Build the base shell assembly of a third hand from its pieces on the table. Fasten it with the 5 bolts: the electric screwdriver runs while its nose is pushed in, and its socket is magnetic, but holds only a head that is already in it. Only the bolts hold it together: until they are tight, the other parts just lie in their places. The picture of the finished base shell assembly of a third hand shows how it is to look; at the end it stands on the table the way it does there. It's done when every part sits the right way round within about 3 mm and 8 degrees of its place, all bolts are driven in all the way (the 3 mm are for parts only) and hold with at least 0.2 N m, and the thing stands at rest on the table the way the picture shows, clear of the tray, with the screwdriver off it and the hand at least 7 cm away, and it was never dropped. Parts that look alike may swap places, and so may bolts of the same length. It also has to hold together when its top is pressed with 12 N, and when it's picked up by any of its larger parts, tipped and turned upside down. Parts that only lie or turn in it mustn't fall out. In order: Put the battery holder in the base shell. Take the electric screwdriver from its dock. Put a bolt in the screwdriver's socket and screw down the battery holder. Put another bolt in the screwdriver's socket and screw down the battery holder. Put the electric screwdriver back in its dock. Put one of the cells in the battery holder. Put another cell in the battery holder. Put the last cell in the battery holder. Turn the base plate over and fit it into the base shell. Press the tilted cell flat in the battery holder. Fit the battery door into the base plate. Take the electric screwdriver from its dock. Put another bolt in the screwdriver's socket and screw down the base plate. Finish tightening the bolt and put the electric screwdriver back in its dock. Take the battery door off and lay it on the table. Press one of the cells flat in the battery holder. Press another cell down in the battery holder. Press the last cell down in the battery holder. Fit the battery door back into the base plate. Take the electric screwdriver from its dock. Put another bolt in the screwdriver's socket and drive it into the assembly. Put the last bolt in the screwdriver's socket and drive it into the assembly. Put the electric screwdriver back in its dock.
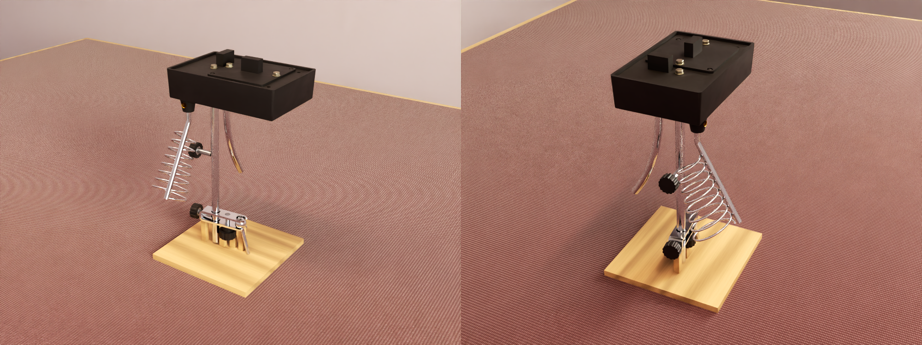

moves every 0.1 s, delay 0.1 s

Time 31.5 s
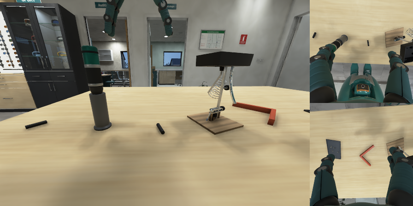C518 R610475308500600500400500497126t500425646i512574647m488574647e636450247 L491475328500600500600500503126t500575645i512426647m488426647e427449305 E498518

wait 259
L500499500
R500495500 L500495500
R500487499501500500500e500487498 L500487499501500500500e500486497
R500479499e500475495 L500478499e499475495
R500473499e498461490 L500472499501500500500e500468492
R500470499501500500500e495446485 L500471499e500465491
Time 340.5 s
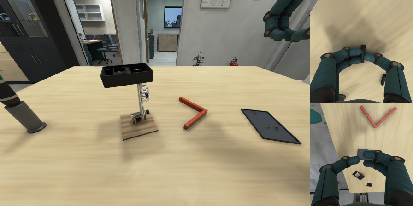C535 R564504309502600499501501600006t500488629i512511631m488511631e620470267 L349567286499600500426499567004t500513631i512492632m488493632e361460231 E500535

Li500503497m500503497
Lt500495497i500504498m500504498
hold
hold
hold
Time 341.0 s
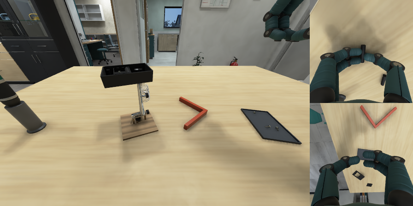C535 R564504309502600499501501600006t500488629i512511631m488511631e620470267 L349567285500600500426500567004t500514630i512493631m488493631e361460231 E500535

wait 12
L500498500
L500495500
L500493500
L500492500
L500493500
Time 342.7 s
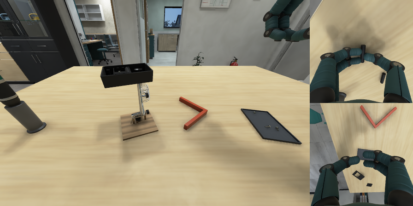C535 R564504309502600499501501600006t500488629i512511631m488511631e620470267 L349565285500600500426500567004t500514630i512493631m488493631e361459230 E500535

hold
hold
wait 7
Lt500495498
hold
hold
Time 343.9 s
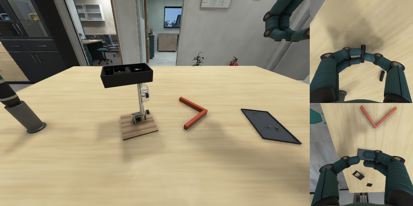C535 R564504309502600499501501600006t500488629i512511631m488511631e620470267 L349564285500600500426500567004t500514630i512493631m488493631e361458230 E500535

Lm500505497
hold
hold
hold
hold
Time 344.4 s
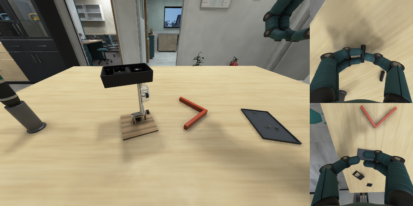C535 R564504309502600499501501600006t500488629i512511631m488511631e620470267 L349564285500600500426500567004t500514630i512493631m488493631e361458230 E500535

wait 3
L502496500
L506487501500498500500
L514477503500495500500
L524470506500493501500
L532466508499491502500
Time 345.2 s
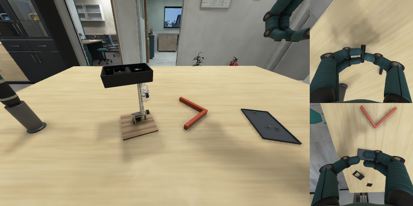C535 R564504309502600499501501600006t500488629i512511631m488511631e620470267 L353557286499600500423499564004t500514630i512493631m488493631e362454228 E500535

L535464508499490501500
L535463506500490501500
L535463506500490501500
L535463507499490501500t500495497
L535463508499489501500
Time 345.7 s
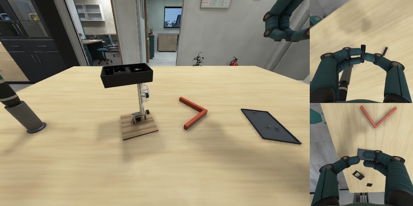C535 R564504309502600499501501600006t500488629i512511631m488511631e620470267 L370539290496600500413497550004t500514630i512493631m488493631e363446224 E500535

L535465508500489501500
L536468509500490501500
L539472510499490501500
L542477510499489502500e504506524
Re500500500 L544482510500489502500
